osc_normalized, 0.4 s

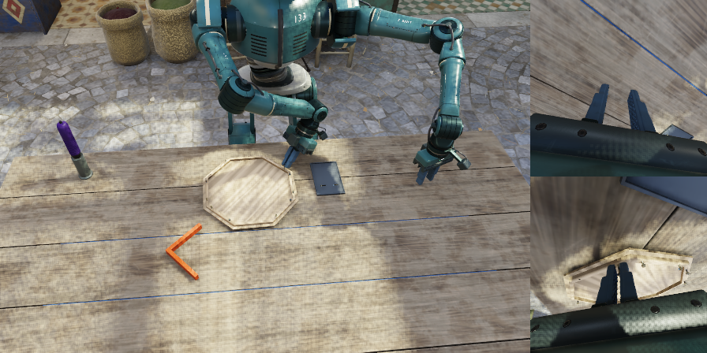R 323 14 39, 29 -46 -84, 85 52 1, 6. L 494 421 113, 0 0 -100, 34 -94 0, 30. Base. Camera 1289 -154 1064, -66 6 -75, 9 100 0

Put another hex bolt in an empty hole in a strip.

[0.000, 0.003, -0.019, 0.000, 0.000, 0.000, 1.00, 0.000, 0.000, 0.000, 0.000, 0.000, 0.000, 0.46, 0.000, 0.000, 0.000]
